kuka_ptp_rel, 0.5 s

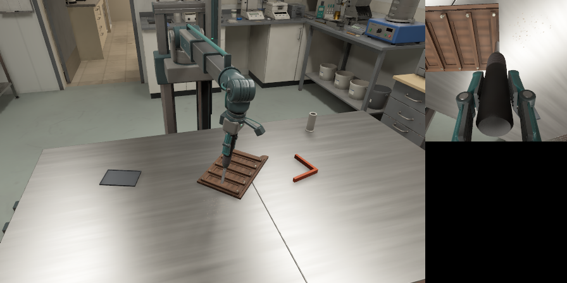R joints -2 92 179 179 -6 -98 -45, 843 9 217, -11 -10 -99, 73 -68 -1, 31. Torso joints 689. Base. Camera 1616 -243 773, -81 20 -55, 24 97 0

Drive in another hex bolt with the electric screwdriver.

PTP_REL {A1 -0.18, A2 -0.30, A3 3.9, A4 3.9, A5 4.11, A6 4.30, A7 0.44}
GRIP(0.0)
